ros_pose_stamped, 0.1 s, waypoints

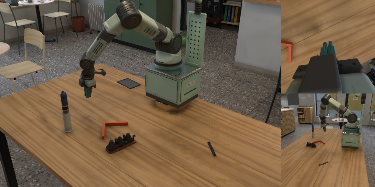R 403 -270 126, -8 -24 -97, -17 -95 25, 6. Camera 1294 986 883, -65 -62 -45, -69 73 -1
pose: {position: {x: 0.4029, y: -0.2703, z: 0.1261}, orientation: {x: 0.988, y: -0.091, z: -0.028, w: 0.125}}
gripper: {position: 0.0060}

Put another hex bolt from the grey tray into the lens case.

pose: {position: {x: 0.4635, y: -0.1838, z: 0.1273}, orientation: {x: 0.979, y: 0.125, z: -0.064, w: 0.148}}
gripper: {position: 0.0000}
